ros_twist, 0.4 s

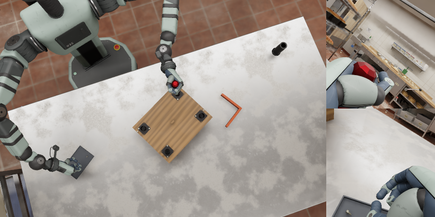R 581 -334 73, -9 47 -88, 99 13 -3, 0, tips 15 31 91, 15 49 92, 5 36 62, -8 34 56. L 603 194 379, 57 -82 8, -81 -57 -9, 0, tips 30 -54 86, 16 -29 60, 5 -28 59, -7 -25 56. Base. Camera 764 57 1418, -13 8 -99, 55 83 0

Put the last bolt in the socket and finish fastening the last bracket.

right_twist: {linear: {x: -0.004, y: -0.002, z: -0.029}, angular: {x: 0.00, y: 0.00, z: 0.00}}
right_gripper: {position: 0.000}
right_thumb: {thumb_x: 0.000, thumb_y: 0.000, thumb_z: 0.000}
right_index: {index_x: 0.000, index_y: 0.000, index_z: 0.000}
right_middle: {middle_x: 0.000, middle_y: 0.000, middle_z: 0.000}
right_ring: {ring_x: 0.000, ring_y: 0.000, ring_z: 0.000}
left_twist: {linear: {x: 0.000, y: 0.000, z: 0.000}, angular: {x: 0.00, y: 0.00, z: 0.00}}
left_gripper: {position: 0.000}
left_thumb: {thumb_x: 0.000, thumb_y: 0.000, thumb_z: 0.000}
left_index: {index_x: 0.000, index_y: 0.000, index_z: 0.000}
left_middle: {middle_x: 0.000, middle_y: 0.000, middle_z: 0.000}
left_ring: {ring_x: 0.000, ring_y: 0.000, ring_z: 0.000}
cmd_vel: {linear: {x: 0.000, y: 0.000}, angular: {z: 0.000}}
